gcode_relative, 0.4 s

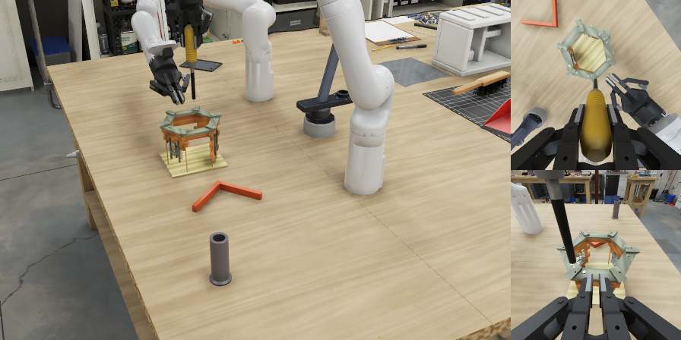R 427 -99 158, -3 91 -42, 100 3 0, 8. L 391 -55 339, 1 0 -100, 69 -72 1, 30. Camera 864 1395 827, -36 -78 -51, -91 42 0

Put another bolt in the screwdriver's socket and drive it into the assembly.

T1 G91 G1 X-0.2 Y25.9 Z-3.0 A0.0 B0.0 C0.0 S9.0
T2 G91 G1 X-0.2 Y0.6 Z-3.5 A0.1 B0.1 C-19.3 S0.0
